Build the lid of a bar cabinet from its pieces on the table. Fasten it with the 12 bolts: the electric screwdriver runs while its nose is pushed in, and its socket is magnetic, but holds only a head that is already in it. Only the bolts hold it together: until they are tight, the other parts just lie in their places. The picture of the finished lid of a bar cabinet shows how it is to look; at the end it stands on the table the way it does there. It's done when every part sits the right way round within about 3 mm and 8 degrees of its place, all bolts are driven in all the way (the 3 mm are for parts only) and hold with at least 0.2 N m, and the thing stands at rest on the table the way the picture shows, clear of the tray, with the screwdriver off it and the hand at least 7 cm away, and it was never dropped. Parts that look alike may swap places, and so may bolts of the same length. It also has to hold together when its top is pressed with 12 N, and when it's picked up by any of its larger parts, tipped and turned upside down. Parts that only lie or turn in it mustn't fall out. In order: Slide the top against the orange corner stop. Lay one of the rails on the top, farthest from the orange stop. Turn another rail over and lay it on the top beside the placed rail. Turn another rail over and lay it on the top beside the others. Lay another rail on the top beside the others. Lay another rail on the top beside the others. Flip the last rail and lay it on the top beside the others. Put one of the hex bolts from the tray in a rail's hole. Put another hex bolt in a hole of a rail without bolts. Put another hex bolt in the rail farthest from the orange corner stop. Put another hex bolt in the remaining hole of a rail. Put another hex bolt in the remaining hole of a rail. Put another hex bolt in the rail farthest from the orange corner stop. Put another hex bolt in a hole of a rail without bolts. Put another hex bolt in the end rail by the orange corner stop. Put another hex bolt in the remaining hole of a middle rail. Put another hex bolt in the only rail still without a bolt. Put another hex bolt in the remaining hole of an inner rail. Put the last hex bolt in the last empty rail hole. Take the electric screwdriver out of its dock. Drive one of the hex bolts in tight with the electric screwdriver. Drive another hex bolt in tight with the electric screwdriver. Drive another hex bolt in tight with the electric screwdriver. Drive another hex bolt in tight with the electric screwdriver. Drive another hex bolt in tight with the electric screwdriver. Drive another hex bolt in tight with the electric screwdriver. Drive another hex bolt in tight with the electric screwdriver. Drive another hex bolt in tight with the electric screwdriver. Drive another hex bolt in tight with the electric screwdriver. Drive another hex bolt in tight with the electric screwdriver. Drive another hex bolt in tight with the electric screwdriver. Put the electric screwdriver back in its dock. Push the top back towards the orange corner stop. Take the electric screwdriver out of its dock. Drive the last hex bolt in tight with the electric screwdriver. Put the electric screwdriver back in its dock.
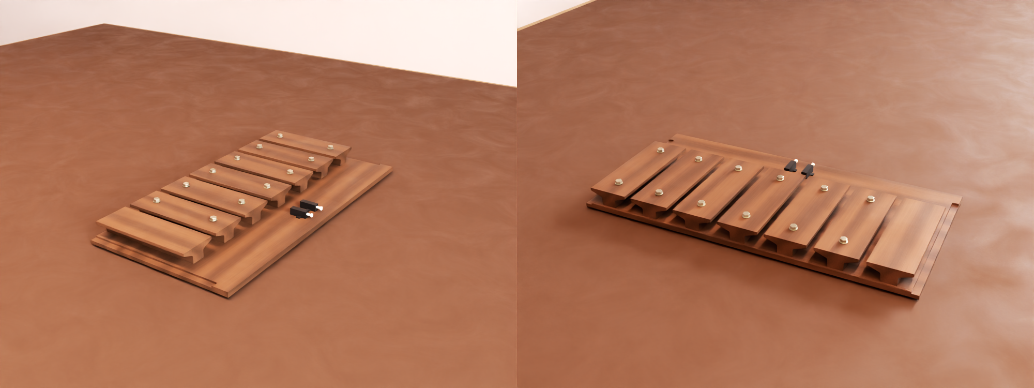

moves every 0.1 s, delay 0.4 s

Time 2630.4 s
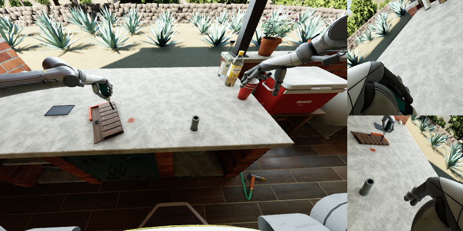C546 R587567356500600500421500561104t509490633i526612635m507612636r489543571e643509262 L402599388500600507451506413022t516468633i525435634m506425636r488435631e356534282

Lt500475491
Lt500475491
Lt500475491
Lt500475491
Lt500475491
Lt500475491
Lt500475491
Lt500475491
Lt500475491
Lt500475491
Lt500475491
Lt500475491
Lt500475491
Lt500475491
Lt500475491
Lt500475491
Lt500475491
Lt500475491
Lt500475491
Lt500475491
Lt500475491
Lt500475491m499516494
Lt500475491
Lt500475491m500516494
Lt500475491
Lt500475491
Lt500475491
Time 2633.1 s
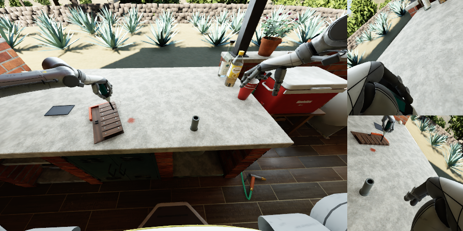C546 R587567356500600500421500562104t509490633i526612635m507612636r489543571e643509263 L402599388500600507451506413022t516468633i525435634m506425636r488435631e356534282

Lt500475491
Lt500475491
Lt500475491
Lt500475491
Lt500475491
Lt500475491
Lt500475491
Lt500475491
Lt500475491
Lt500475491
L500498499t500475491
L500496499t500475491
Lt500475491
L499495499t500475491
L500496499t500475491
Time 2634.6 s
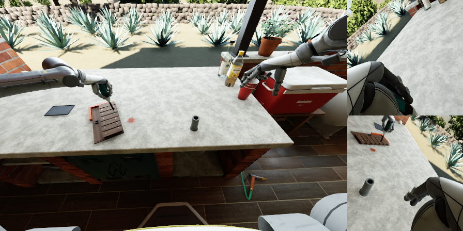C546 R587567356500600500421500562104t509490633i526612635m507612636r489543571e643509263 L402599388500600507451506413022t516468633i525435634m506425636r488435631e356534282

Lt500475491
L501499499t500475491
L500500499t500475491
L500500499t500475491
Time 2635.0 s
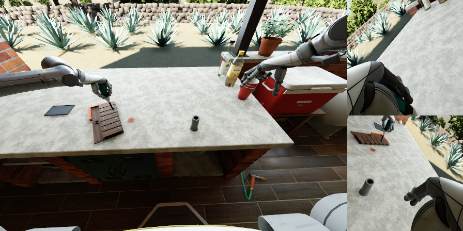C546 R587567356500600500421500562104t509490633i526612635m507612636r489543571e643509262 L402599387500600507451506413022t516468633i525435635m506425636r488435631e356534282

L500500499t500475491
L500500498t500475491
Lt500475491
Lt500475491
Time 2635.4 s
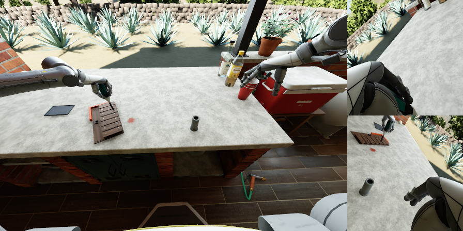C546 R587567356500600500421500562104t509490633i526612635m507612636r489543571e643509262 L402599388500600507451506413022t516468633i525435635m506425636r488435631e356534282

Lt500475491
Lt500475491
Lt500475491
Lt500475491
Lt500475491
Lt500475491
Lt500475491
Lt500475491
Lt500475491
Lt500475491
Lt500475491
Lt500475491
Lt500475491
Lt500475491
Lt500475491
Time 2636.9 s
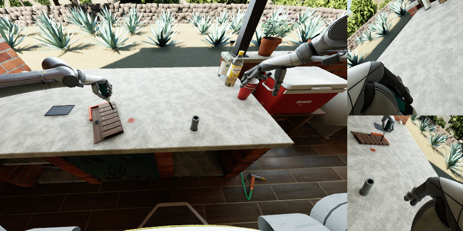C546 R587567356500600500421500562104t509490633i526612635m507612636r489543571e643509263 L402599388500600507451506413022t516468633i525435634m506425636r488435631e356534282

Lt499475491
Lt499475491
Lt499475491
Lt499475491
Lt499475491
Lt499475491
Lt499475491
Lt499475491i499505498
Lt499475491
Lt499475491
Lt499475491
Lt499475491
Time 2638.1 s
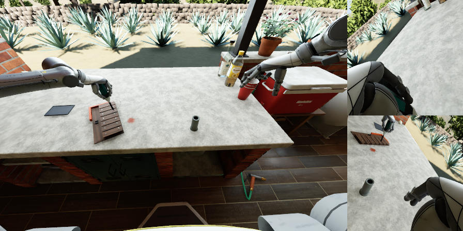C546 R587567356500600500421500562104t509490633i526612635m507612636r489543571e643509263 L402599388500600507451506413022t516468633i525435634m506425636r488435631e356534282

Lt499475491
Lt499475491
Lt499475491
Lt499475491
Lt499475491
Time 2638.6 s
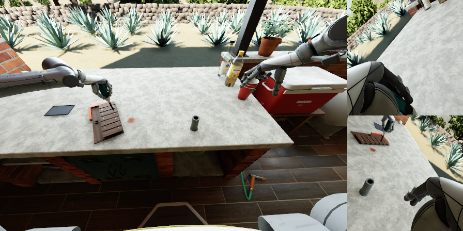C546 R587567356500600500421500562104t509490633i526612635m507612636r489543571e643509263 L402599388500600507451506413022t516468633i525435634m506425636r488435631e356534282

Lt499475491
Lt499475491
Lt499475491
Lt499475491
Lt499475491
Lt499475491
Lt499475491
Lt499475491
Lt499475491
Lt499475491
Lt499475491
L500498499t499475491
L500496500t499475491
L500495500t499475491
L501495499t499475491
Lt499475491
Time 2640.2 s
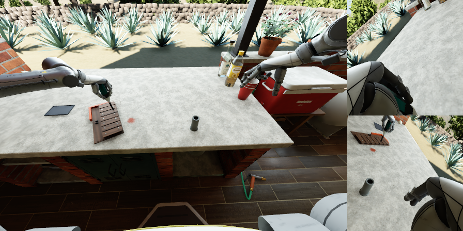C546 R587567356500600500421500562104t509490633i526612635m507612636r489543571e643509263 L402599388500600507451506413022t516468633i525435634m506425636r488435631e356534282

L501498498t499475491
L500499499t499475491
L500500500t499475491i499505499
L500500499t499475491
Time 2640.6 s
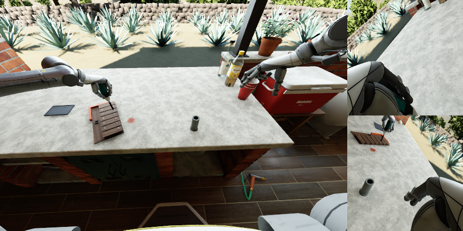C546 R587567356500600500421500562104t509490633i526612635m507612636r489543571e643509262 L402599387500600507451506413022t516468633i525435634m506425636r488435631e356534282

L500500498t499475491
Lt499475491
Lt499475491
Lt499475491
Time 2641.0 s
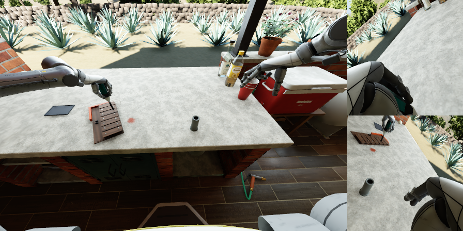C546 R587567356500600500421500562104t509490633i526612635m507612636r489543571e643509262 L402599388500600507451506413022t516468633i525435634m506425636r488435631e356534282

Lt499475491
L501499499t499475491
Lt499475491
Lt499475491
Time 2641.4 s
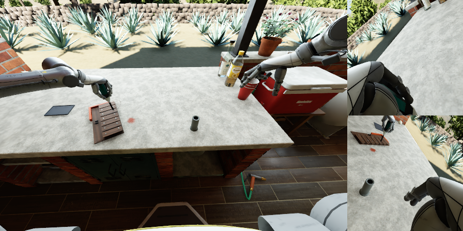C546 R587567356500600500421500562104t509490633i526612635m507612636r489543571e643509262 L402599387500600507451506413022t516468633i525435635m506425636r488435631e356534282

Lt499475491
Lt499475491
Lt499475491
Lt499475491
Lt499475491
Lt499475491
Lt499475491
Lt499475491
Lt499475491
Lt499475491
Lt499475491
Lt499475491
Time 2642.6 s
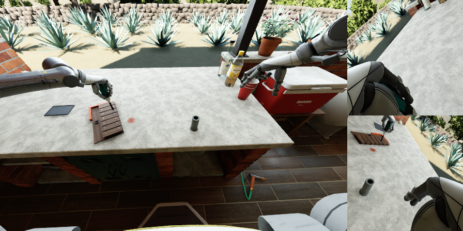C546 R587567356500600500421500562104t509490633i526612635m507612636r489543571e643509263 L402599387500600507451506413022t516468633i525435635m506425636r488435631e356534282

Lt499475491
Lt499475491
Lt499475491
Lt499475491
Lt499475491
Lt499475491
Lt499475491
Lt499475491
Lt499475491
Lt499475491
Lt499475491i498506498
Lt499475491
Lt499475491
Lt499475491
Lt499475491
Lt499475491
Lt499475491
Lt499475491
Lt499475491
Lt499475491
Lt499475491
Lt499475491
Lt499475491
Lt499475491
Lt499475491
Lt499475491
L500501499t499475491
L500502499t499475491
Lt499475491
L500503499t499475491
Lt499475491
L499503499t499475491
Lt499475491
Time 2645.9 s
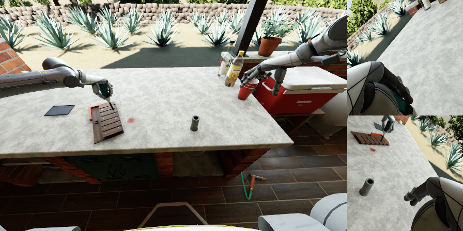C546 R587567356500600500421500562104t509490633i526612635m507612636r489543571e643509263 L402599388500600507451506413022t516468633i525435635m506425636r488435631e356534282

L499503499t499475491
Lt499475491
Lt499475491
Lt499475491
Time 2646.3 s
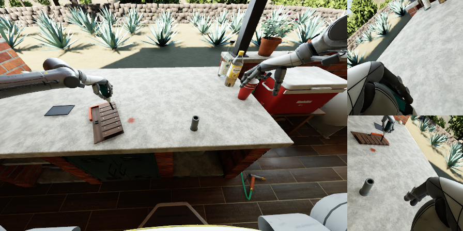C546 R587567356500600500421500562104t509490633i526612635m507612636r489543571e643509263 L402600388500600507451507413022t516468633i525435635m506425636r488435631e356535282

Lt499475491
Lt499475491
Lt499475491
Lt499475491
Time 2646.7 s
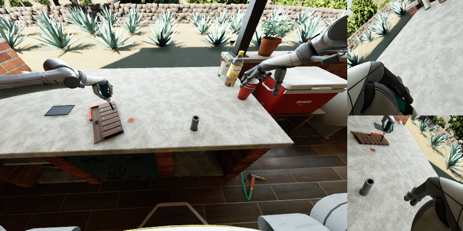C546 R587567356500600500421500562104t509490633i526612635m507612636r489543571e643509263 L402600388500600507451506413022t516468633i525435635m506425636r488435631e356535282

Lt499475491
Lt499475491
Lt499475491
Lt499475491
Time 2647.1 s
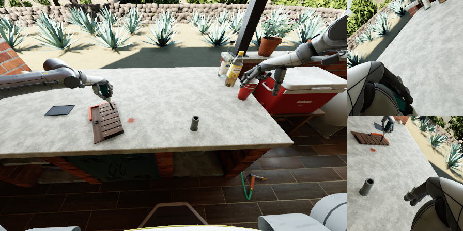C546 R587567356500600500421500561104t509490633i526612635m507612636r489543571e643509263 L402600388500600507451506413022t516468633i525435635m506425636r488435631e356535282

Lt499475491
Lt499475491
Lt499475491
Lt499475491
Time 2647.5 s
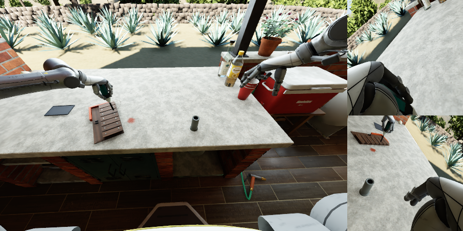C546 R587567356500600500421500562104t509490633i526612635m507612636r489543571e643509263 L402600388500600507451506413022t516468633i525435635m506425636r488435631e356535282

Lt499475491
Lt499475491
Lt498475491
Lt498475491
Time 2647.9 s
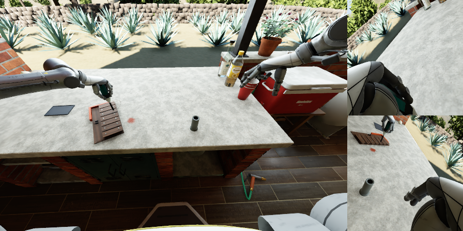C546 R587567356500600500421500562104t509490633i526612635m507612636r489543571e643509263 L402600388500600507451506413022t516468633i525435635m506425636r488435631e356535282

Lt498475491
Lt498475491
Lt498475491
Lt498475491
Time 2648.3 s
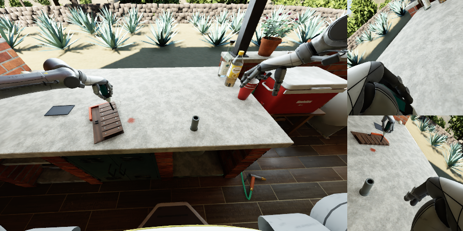C546 R587567356500600500421500562104t509490633i526612635m507612636r489543571e643509263 L402600388500600507451506413022t516468633i525435635m506425636r488435631e356535282

Lt498475491
Lt498475491
Lt498475491
Lt498475491
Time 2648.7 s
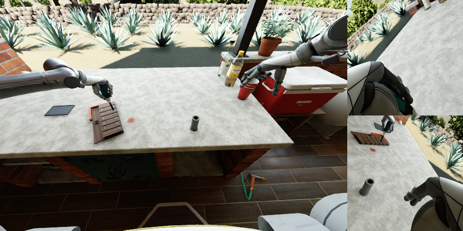C546 R587567356500600500421500562104t509490633i526612635m507612636r489543571e643509263 L402600388500600507451506413022t516468633i525435635m506425636r488435631e356535282

Lt498475491
Lt498475491
Lt498475491
Lt498475491
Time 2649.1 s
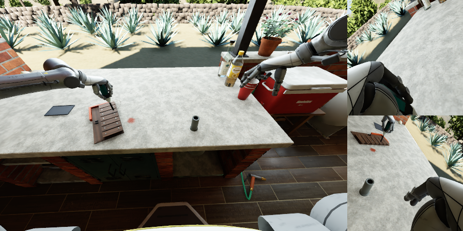C546 R587567356500600500421500562104t509490633i526612635m507612636r489543571e643509263 L402600388500600507451506413022t516468633i525435635m506425636r488435631e356535282

Lt498475491
Lt498475491
Lt498475491
Lt498475491
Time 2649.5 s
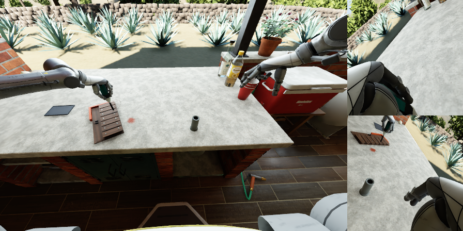C546 R587567356500600500421500562104t509490633i526612635m507612636r489543571e643509263 L402600388500600507451506413022t516468633i525435635m506425636r488435631e356535282

Lt498475491
Lt498475491
Lt498475491
Lt498475491
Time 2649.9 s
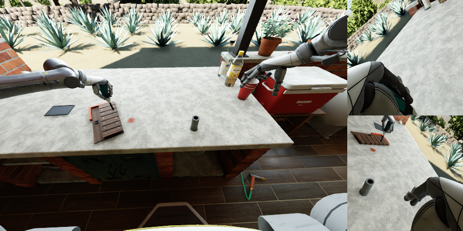C546 R587567356500600500421500562104t509490633i526612635m507612636r489543571e643509263 L402600388500600507451506413022t516468633i525435635m506425636r488435631e356535282

Lt498475491
Lt498475491
Lt498475491
Lt498475491
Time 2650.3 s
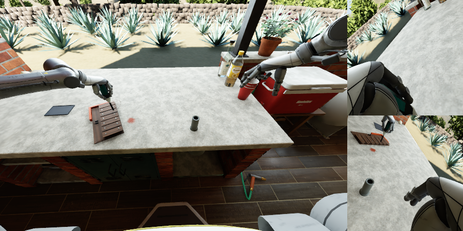C546 R587567356500600500421500562104t509490633i526612635m507612636r489543571e643509263 L402600388500600507451506413022t516468633i525435635m506425636r488435631e356535282

Lt498475491
Lt498475491
Lt498475491r501504499
Lt498475491
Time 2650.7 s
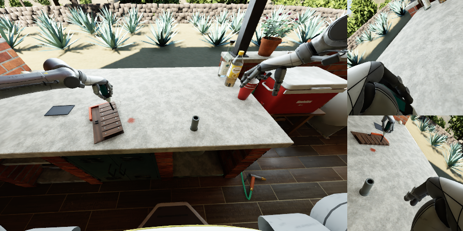C546 R587567356500600500421500562104t509490633i526612635m507612636r489543571e643509263 L402600388500600507451506413022t516468633i525435635m506425636r488435631e356535282

Lt498475491
Lt498475491r501505498
L500503498t498475491
L500504499t498475491
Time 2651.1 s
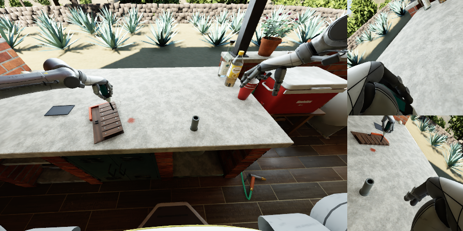C546 R587567356500600500421500562104t509490633i526612635m507612636r489543571e643509263 L402600388500600507451506413022t516468633i525435635m506425636r488435631e356535282

L499504499t498475491
L499504499t498475491r501504499
Lt498475491
Lt498475491
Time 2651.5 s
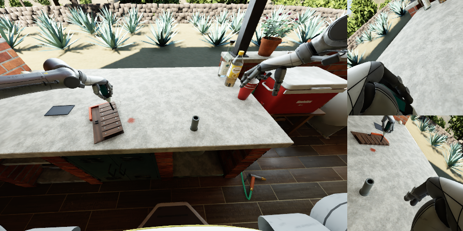C546 R587567356500600500421500562104t509490633i526612635m507612636r489543571e643509263 L402600388500600507451506413022t516468633i525435635m506425636r489435631e356535282

Lt498475491
Lt498475491
Lt498475491
L499504499t498475491
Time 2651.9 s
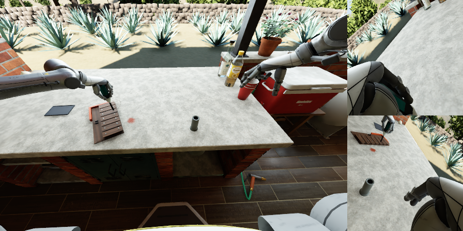C546 R587567356500600500421500562104t509490633i526612635m507612636r489543571e643509263 L402601388500600507451507413022t516468633i525435635m506425636r489435631e356535283

Lt498475491
Lt498475491
L500503498t498475491
Lt498475491
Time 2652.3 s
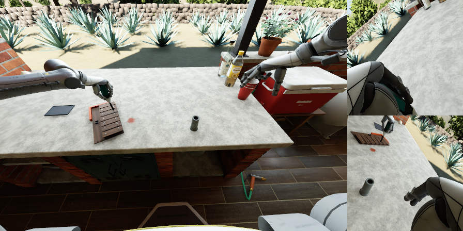C546 R587567356500600500421500562104t509490633i526612635m507612636r489543571e643509263 L402601388500600507451507413022t516468633i525435635m506425636r489435631e356535283

Lt498475491
Lt498475491
L499504499t498475491
Lt498475491
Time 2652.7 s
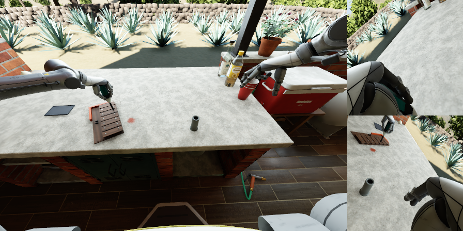C546 R587567356500600500421500562104t509490633i526612635m507612636r489543571e643509263 L402601388500600507451507413022t516468633i525435635m506425636r489435631e356535283

Lt498475491
Lt498475491
L499504498t498475491
Lt498475491
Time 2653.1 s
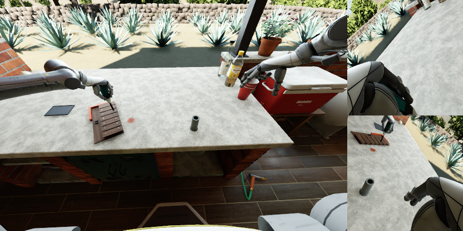C546 R587567356500600500421500562104t509490633i526612635m507612636r489543571e643509263 L402601388500600508451507413022t516468633i525435635m506425636r489435631e356535283

L500504498t498475491
L500505499t498475491
Lt498475491
Lt498475491
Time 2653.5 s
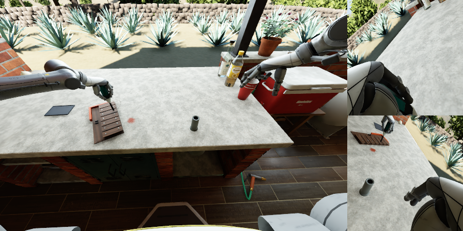C546 R587567356500600500421500562104t509490633i526612635m507612636r489543571e643509263 L402601388500600508451507413022t516468633i525435635m506425636r489435631e356535283

Lt498475491
Lt498475491r500505498
Lt498475491
L500505498t498475491
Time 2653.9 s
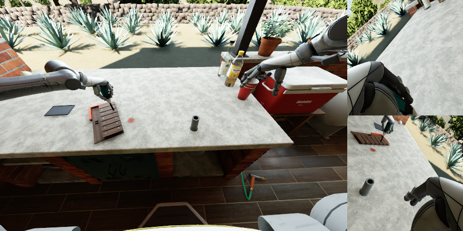C546 R587567356500600500421500562104t509490633i526612635m507612636r489543571e643509263 L402602388500600508451507413022t516468633i525435635m506425636r489435631e356536283

Lt498475491r501504499
L499504498t498475491
Lt497475491
Lt497475491
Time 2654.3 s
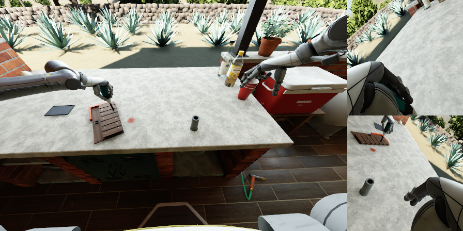C546 R587567356500600500421500562104t509490633i526612635m507612636r489543571e643509263 L402602388500600508451507413022t516468633i525435635m506425636r488435631e356536283

L499504499t497475491
L499505499t497475491
Lt497475491
Lt497475491
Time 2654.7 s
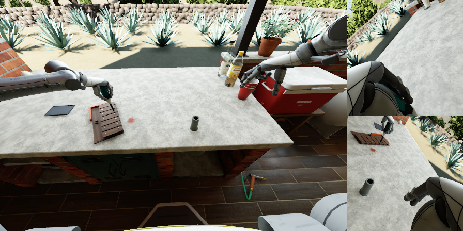C546 R587567356500600500421500562104t509490633i526612635m507612636r489543571e643509263 L402602388500600508451507413022t516468633i525435635m506425636r488435631e356536283

Lt497475491
Lt497475491
Lt497475491
Lt497475491
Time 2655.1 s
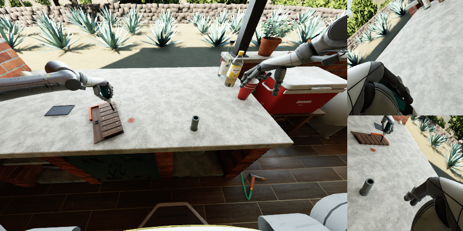C546 R587567356500600500421500562104t509490633i526612635m507612636r489543571e643509263 L402602388500600508451507413022t516468633i525435635m506425636r488435631e356536283

Lt497475491
Lt497475491
Lt497475491
Lt497476491m500517493r501504499
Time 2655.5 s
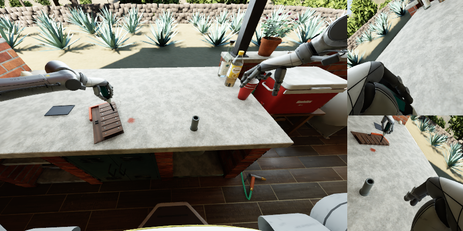C546 R587567356500600500421500562104t509490633i526612635m507612636r489543571e643509263 L402602388500600508451507413022t516468633i525435635m506425636r488435631e356536283

Lt497476491
Lt497476491
Lt497475491
Lt497475491
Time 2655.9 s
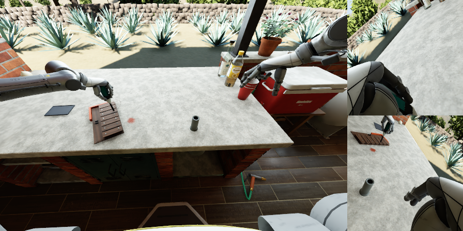C546 R587567356500600500421500562104t509490633i526612635m507612636r489543571e643509263 L402602388500600508451507413022t516468633i524434635m506425636r488436631e356536283

Lt497475491
L500504499t497475491
Lt497475491r501505498
Lt497475491
